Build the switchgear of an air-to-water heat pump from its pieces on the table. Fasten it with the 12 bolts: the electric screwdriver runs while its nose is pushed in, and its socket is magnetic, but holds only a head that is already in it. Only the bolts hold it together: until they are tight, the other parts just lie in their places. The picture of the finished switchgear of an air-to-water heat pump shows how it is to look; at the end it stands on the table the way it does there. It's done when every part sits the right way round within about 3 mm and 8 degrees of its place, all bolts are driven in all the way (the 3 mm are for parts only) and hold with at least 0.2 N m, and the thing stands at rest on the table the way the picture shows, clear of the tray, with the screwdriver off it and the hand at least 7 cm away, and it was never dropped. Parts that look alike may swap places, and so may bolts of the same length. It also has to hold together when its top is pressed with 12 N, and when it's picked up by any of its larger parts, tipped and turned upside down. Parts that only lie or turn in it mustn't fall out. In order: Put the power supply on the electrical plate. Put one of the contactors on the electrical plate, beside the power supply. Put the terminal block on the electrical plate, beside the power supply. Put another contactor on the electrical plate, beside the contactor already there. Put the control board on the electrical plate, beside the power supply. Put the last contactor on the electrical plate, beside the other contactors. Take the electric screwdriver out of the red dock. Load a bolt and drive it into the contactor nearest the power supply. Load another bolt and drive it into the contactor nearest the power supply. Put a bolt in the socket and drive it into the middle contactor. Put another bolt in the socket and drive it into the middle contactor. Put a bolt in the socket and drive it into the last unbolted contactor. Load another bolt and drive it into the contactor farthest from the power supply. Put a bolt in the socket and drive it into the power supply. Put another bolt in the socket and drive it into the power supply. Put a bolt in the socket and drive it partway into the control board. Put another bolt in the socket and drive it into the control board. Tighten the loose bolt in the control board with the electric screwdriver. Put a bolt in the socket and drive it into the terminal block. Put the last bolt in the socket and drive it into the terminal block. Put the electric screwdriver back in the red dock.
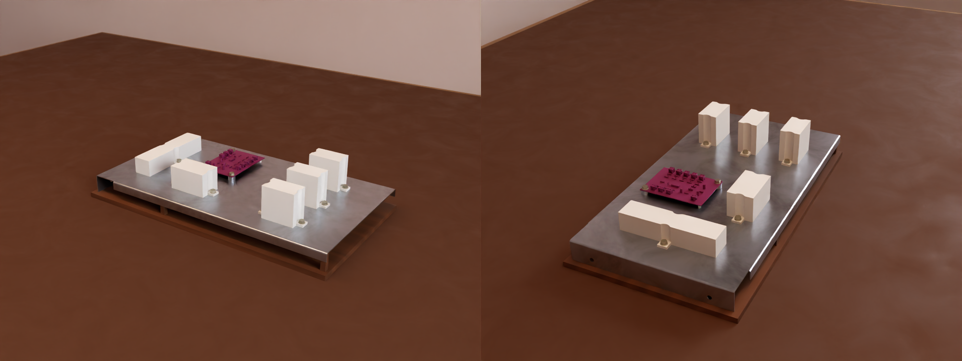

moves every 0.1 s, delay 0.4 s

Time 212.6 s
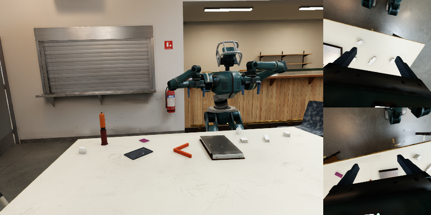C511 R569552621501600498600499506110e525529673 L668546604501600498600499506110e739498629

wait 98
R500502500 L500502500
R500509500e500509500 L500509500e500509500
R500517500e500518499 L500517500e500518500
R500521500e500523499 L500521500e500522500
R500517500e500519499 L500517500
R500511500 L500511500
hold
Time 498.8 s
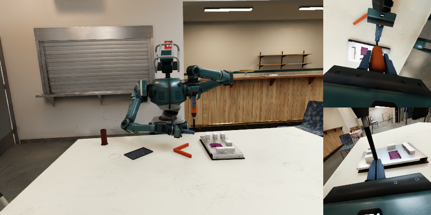C511 R548595531598519504504500400002e437592577 L546553530503600501500499600034e610514568

hold
hold
hold
hold
L500498500
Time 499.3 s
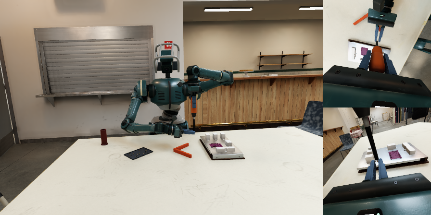C511 R548595532598520504504500400010e436592577 L546553530503600501500499600034e610514568

L501493500
L503486500
R492499500 L513486501
R483499499 L526491502
R475501497501500504500 L539497503
R470504497501501509500 L548499503e532505523
R463507495503501518500 L552500504
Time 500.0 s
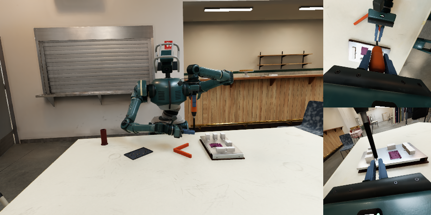C511 R548595532598519504504500400010e436592577 L546550530503600501500499600034e610513569

R455510494504502525500 L554499504
R448512493505503529500 L554500503
R443513494505504532500 L552500503
R441513494505505533500 L546504504
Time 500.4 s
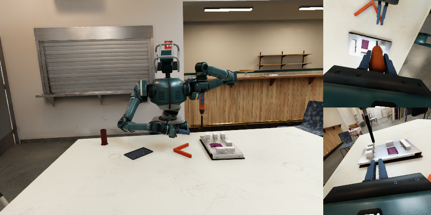C511 R539596531597525504503502400010e429589578 L561549531502600501500499600034e620515576

R442512495505505533500 L538509504
R442511493504505533500 L524518504
R441510491503506534500 L511524503e508508511
R440510491502507533500 L503528502
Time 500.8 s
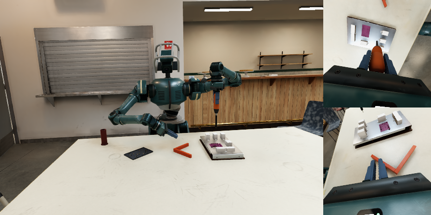C511 R517601528579561503497508400010e415574573 L584549533502600501500499600034e632519587

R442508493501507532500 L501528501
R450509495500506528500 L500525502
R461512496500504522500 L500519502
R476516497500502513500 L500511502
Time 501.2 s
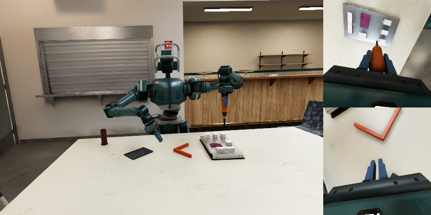C511 R492606525542591501484509402010e409561570 L595556535502600501500499600034e638523595

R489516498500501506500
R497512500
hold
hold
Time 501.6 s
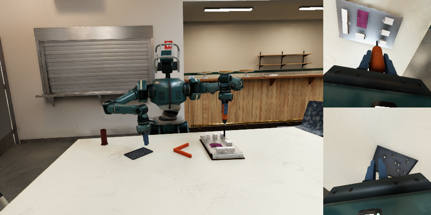C511 R471610522503600499473500404010e409556569 L595567535503600501500499600034e639527596

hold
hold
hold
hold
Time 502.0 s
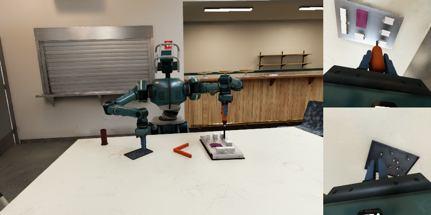C511 R468615521498600499472499404010e409557569 L596568536502600501500499600034e639528597

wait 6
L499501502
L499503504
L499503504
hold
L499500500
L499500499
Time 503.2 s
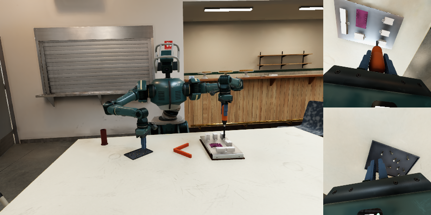C511 R468615521498600499472499404010e409557568 L595569536503600501500499600034e639528597

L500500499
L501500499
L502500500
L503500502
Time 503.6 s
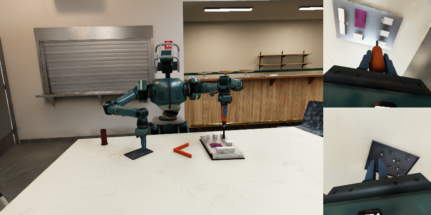C511 R468615521498600499472499404010e409557568 L595569537503600501500499600034e640528597

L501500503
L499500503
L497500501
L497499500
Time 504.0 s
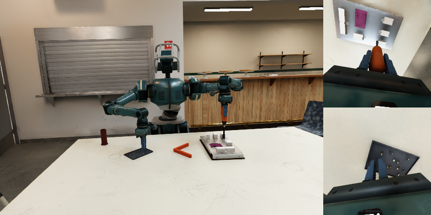C511 R468615521498600499472499404010e409557568 L595569537502600501500499600034e640528597

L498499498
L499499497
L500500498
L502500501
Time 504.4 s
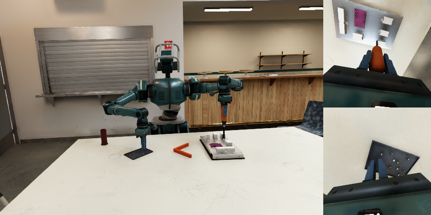C511 R468615521498600499472499404010e409557568 L595570537503600500500500600034e640528598

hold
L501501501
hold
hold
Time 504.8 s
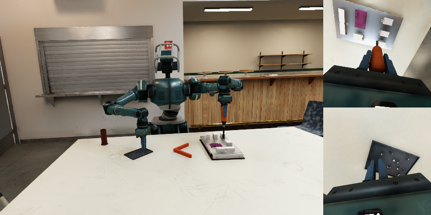C511 R468615521498600499472499404010e409557568 L595569537502600501500499600034e640528597

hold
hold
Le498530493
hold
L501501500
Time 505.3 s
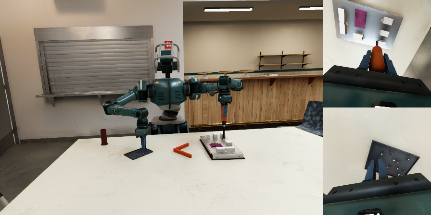C511 R468615522498600499472499404010e409557568 L595569537502600500500500600034e640528597

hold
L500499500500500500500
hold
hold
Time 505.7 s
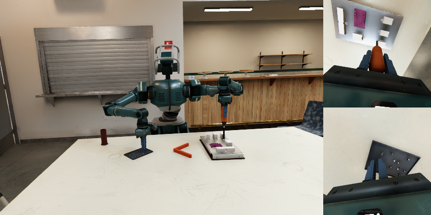C511 R468615521498600499473499404010e409559568 L595570537503600501500499600034e639536596

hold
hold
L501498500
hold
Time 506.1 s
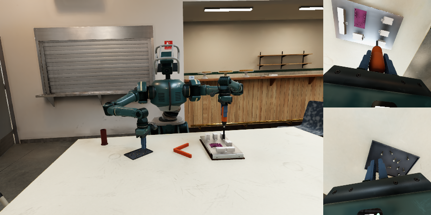C511 R468615521498600499472499404010e409558568 L595570537502600501500499600034e639536596

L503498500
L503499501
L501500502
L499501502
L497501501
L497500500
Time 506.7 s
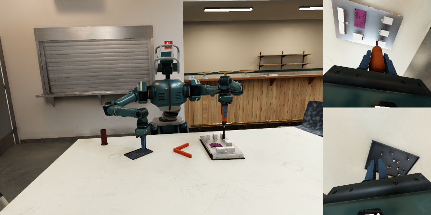C511 R468615521498600499472499404010e409558568 L596570537502600501500499600034e640536596

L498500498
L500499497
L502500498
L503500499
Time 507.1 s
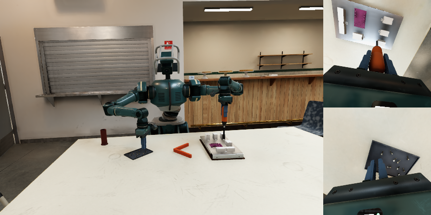C511 R468615521498600499472499404010e409558568 L595570537502600500500500600034e640536597

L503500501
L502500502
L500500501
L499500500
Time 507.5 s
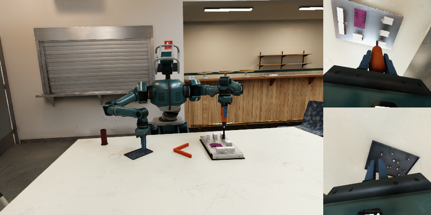C511 R468615521498600499472499404010e409558568 L595571537502600502500498600034e639536595

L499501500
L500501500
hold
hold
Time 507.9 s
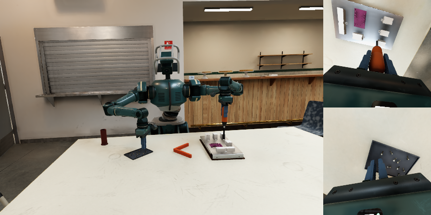C511 R468615522498600499472499404010e409558568 L596571537501600501500499600034e640536597

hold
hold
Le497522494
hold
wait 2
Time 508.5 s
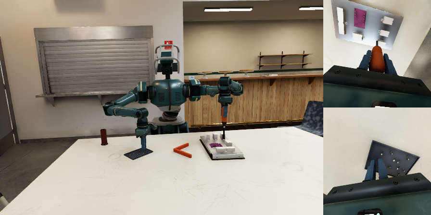C511 R468615522498600499472499404010e409558568 L595571537502600501500499600034e640536596

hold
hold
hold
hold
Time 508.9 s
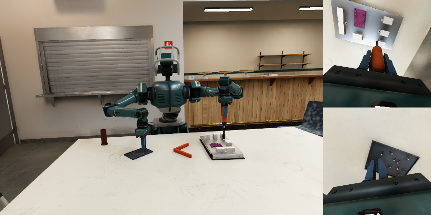C511 R468615521498600499472499404010e409560568 L595571537502600501500499600034e639542595

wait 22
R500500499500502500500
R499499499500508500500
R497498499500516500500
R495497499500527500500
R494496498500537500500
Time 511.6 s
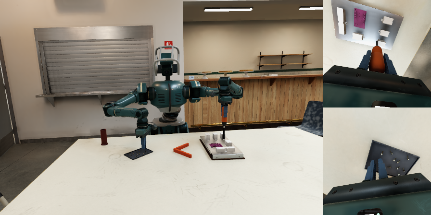C511 R468615522498600499472499404010e409560568 L595571537502600501500499600034e639542595

R492495498500543500500
R491495497500546500500
R491495497501548500500
R492495497501548500500
